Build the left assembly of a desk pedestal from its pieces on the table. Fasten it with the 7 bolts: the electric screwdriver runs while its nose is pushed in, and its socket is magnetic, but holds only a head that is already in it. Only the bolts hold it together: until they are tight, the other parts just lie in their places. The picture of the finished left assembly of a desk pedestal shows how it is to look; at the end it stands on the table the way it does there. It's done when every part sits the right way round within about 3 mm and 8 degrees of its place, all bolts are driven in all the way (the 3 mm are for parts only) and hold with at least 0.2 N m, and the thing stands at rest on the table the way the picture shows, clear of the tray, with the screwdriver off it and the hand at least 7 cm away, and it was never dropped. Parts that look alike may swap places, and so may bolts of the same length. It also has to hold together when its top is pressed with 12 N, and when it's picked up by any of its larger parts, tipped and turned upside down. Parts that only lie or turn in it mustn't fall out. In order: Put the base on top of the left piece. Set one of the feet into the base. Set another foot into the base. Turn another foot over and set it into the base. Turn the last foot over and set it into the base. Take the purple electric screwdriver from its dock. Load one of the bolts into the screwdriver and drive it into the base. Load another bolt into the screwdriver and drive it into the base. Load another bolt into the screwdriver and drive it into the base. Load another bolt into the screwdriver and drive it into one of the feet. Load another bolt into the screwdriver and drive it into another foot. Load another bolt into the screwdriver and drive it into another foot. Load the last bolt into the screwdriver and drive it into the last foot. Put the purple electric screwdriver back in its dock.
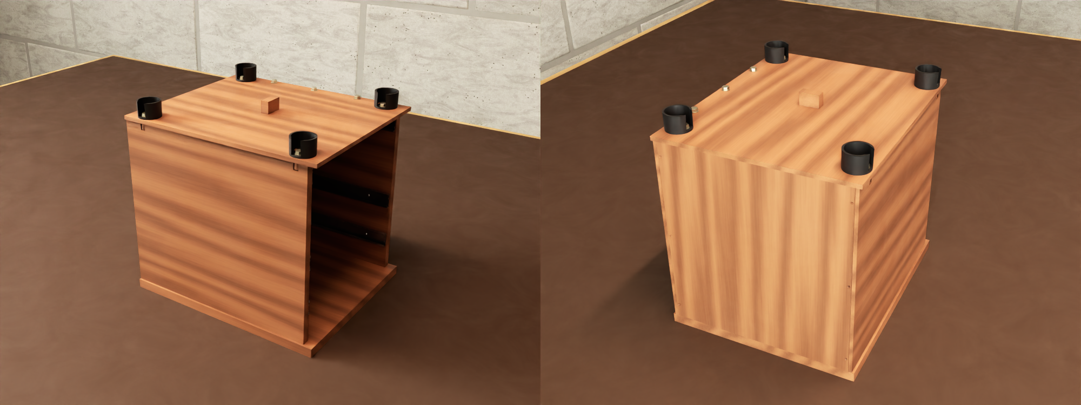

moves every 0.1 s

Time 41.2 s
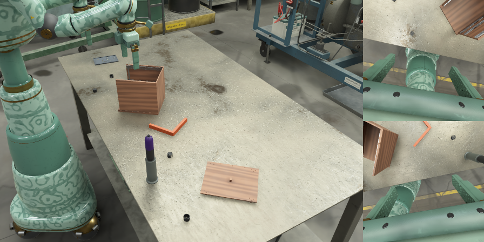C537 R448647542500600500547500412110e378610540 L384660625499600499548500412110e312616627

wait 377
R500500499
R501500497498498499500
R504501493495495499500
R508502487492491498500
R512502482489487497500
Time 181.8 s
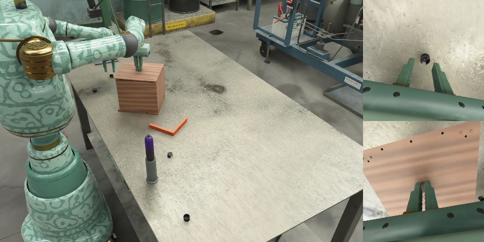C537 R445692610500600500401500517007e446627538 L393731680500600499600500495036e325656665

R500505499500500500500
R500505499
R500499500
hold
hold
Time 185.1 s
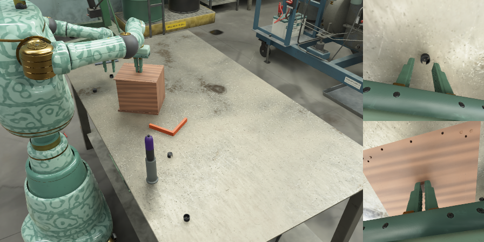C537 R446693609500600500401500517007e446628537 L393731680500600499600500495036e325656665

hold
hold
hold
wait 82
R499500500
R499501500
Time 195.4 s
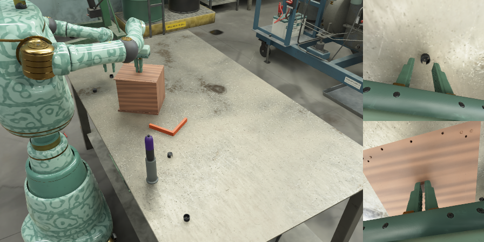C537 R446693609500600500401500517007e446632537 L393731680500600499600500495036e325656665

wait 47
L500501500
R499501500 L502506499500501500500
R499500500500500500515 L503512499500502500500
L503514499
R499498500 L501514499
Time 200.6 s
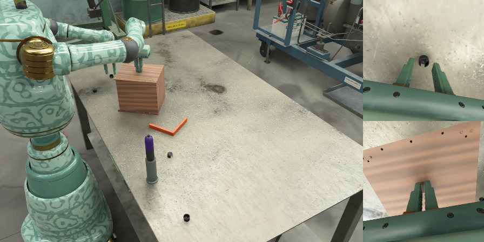C537 R446693609500600500401500517007e446632537 L394735680500600499600500494036e326658663

R499491499 L500512499
R499482499 L499510500500500500464
R499473499 L499506500
R499470499
R499474500
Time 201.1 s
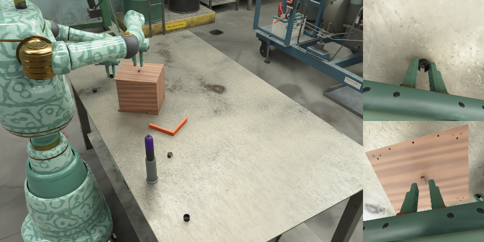C537 R445683609500600501401500517022e447626536 L394739680500600499600500494021e327660662

R499482500
R500491500
hold
hold
hold
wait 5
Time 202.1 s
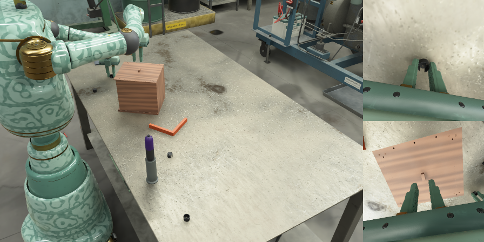C537 R445679609500600500401500517022e447624536 L394739680500600499600500494021e327660662

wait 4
R500499499500501500505 L500500499
R503501492500506500500 L500495499
R508502482500512500500 L500488499500501500500
R516504469500520500500 L500480498500506500500
R521505459500527500500 L501476495500513500500
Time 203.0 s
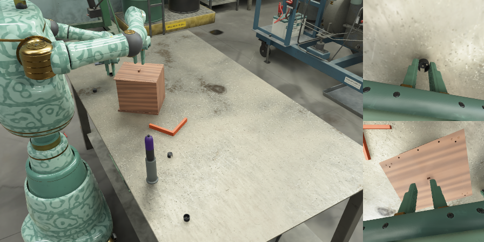C537 R449680602500600500405500533027e452623529 L394735680500600499600500490021e326658663

R522505455500531500500e522492457 L504474489500520500500
R522505453500533500500 L506473483500525500500
R522506452499533500500 L507472481500527500500
R524507451499534501500 L507473480500527500500
R524507452499534501500 L507474480500527500500
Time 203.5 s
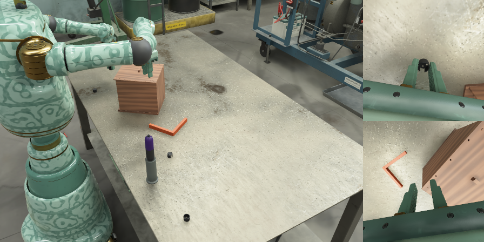C537 R460683578501600500439500579027e462620506 L397721672500600499586500450021e325654666

R524507453500534501500 L506475480500527501500
R523506453500533500500 L506474480499527501500
R523506451499533500500 L505474479499527501500
R522506452499533500500 L506474478500527500500
R521506452499533500504 L507474478500527500500
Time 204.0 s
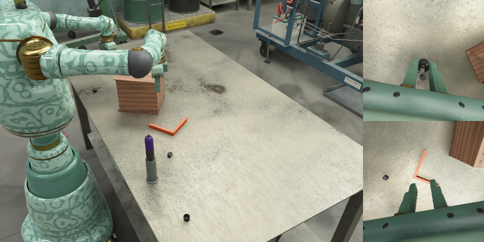C537 R473687554500600500495500600027e463619483 L400707661499600500552500415021e328650668

R521506453500533500500e494495461 L507475478500527500500
R522507452500533500500 L507477478500527500500
R522507452499533500500 L507479477500527500500
R522507451499533500500 L508481475499527501500
R523506452500533500500 L509483474499527501500
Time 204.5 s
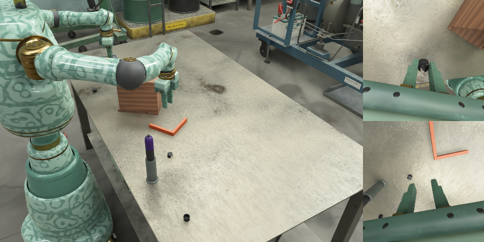C537 R484690529500600500552500585031e459618463 L404696649499600500506500400021e334648668

R524507452500533500500 L509484475500527500500e520503498
R523507452499533500500 L508486474500527500500
R521507451499533500500 L508487473500527500500
R520508451500533500500e488499478 L509488472500527500500
R518510451500534500500 L509489470500527500500
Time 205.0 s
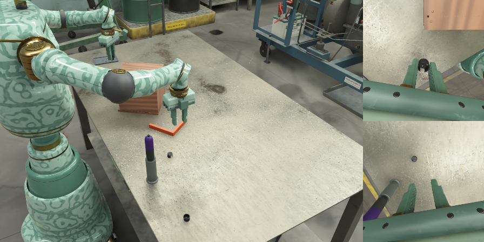C537 R496694504499600500591501541031e453619449 L408689636499600500458500409021e345649667

R516511453500534500500 L510491470500527500500
R513513453499534500505 L510492470500527500500e525503489
R510515453499534500500 L510494469500527500500
R508516452500534499500 L510496468500527500500
R504519451500534499500 L509498467500527500500
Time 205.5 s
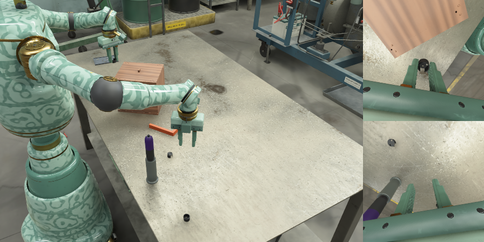C537 R502702479499600500598501480036e447621441 L414685620499600501420500440021e358650661

R501521450500534500500 L509498467499527500500
R498521452499533500500 L509497467499527500500
R498521453499533500500 L510496467500526500500
R497521453500533500500 L511496468500526500500e527494484
R497521452500533500500 L511497469500526500500
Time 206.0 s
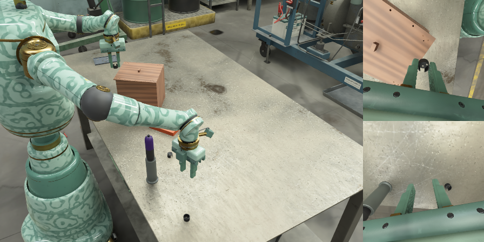C537 R502713454499600500569501427036e442624435 L419684603499600501401499485021e372650653

R497522452500533499500 L508499473499524499500
R498522453500533499500 L505502479499520499500e513502487
R499523457499531500500 L503507489500513500500
R499524464499529500500 L501510497500507500500e501504497
R499524478500520499500 L500508500
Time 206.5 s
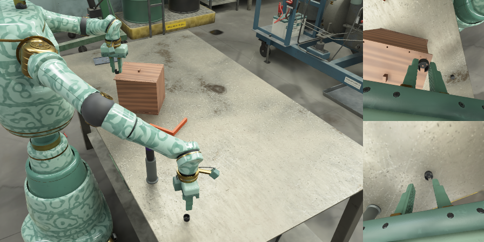C537 R501725431499600500518500402036e442630436 L422686594499600501401499515021e378651648

R499520491500511499500
R499512499
hold
R500500501500500500500
hold
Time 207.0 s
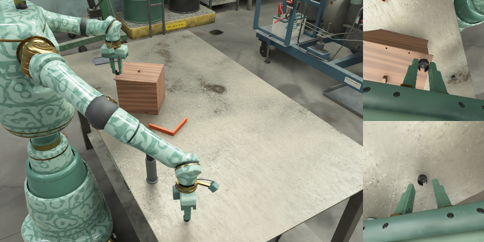C537 R501731429500600500508501400036e443634438 L422687594500600501401500516021e378651648

hold
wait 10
L499500500
L499502500500501500500
L500504500
L501505500
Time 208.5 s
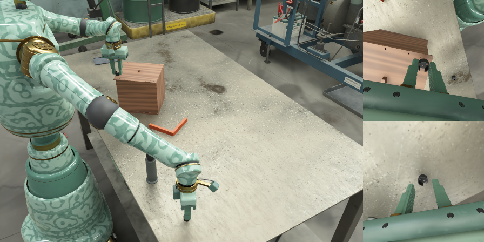C537 R501731429499600500508501400036e443634438 L422688594500600501401500517021e377652648

L500505500
L499505500500501500500
L499505500
L500505501
L500506501
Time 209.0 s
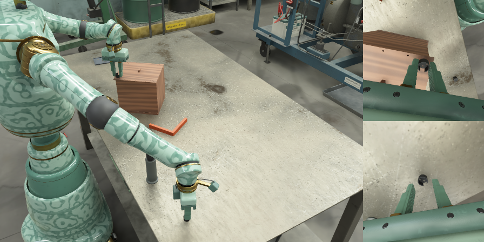C537 R501731429499600501508501400036e443634438 L422691594500600501402500518021e376655647

L500506501
L499506500
L499505500
L499506500
L500500500500500500500
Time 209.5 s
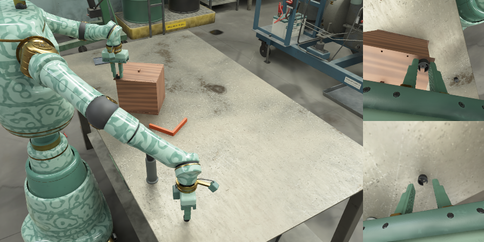C537 R501731429500600501508501400036e443634438 L422692595500600501402500517021e376656646

hold
hold
hold
hold
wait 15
L499500500
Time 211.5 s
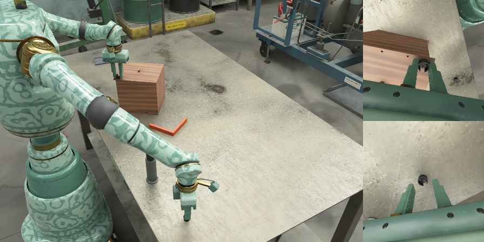C537 R501731429499600500508501400036e443634438 L422692594500600501402500517021e376656647

L498501499500499500500
L498502499500498500500
L499502499
L499503499
hold
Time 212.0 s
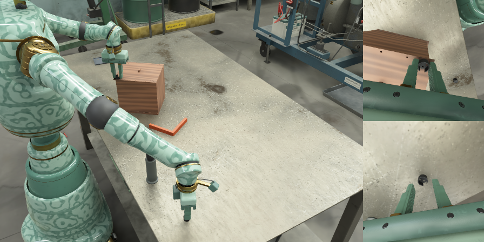C537 R501731429499600501508501400036e443634438 L422693594500600501401500516021e376656646

L499502500
hold
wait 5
Le506470513
hold
hold
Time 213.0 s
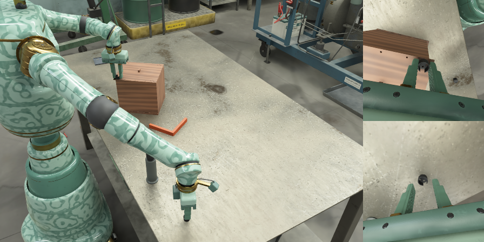C537 R501731429500600501508501400036e443634438 L422693594501600501401500516021e377649650

hold
hold
hold
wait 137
R499503501 L499501500
R499508502500498500500 L499500500
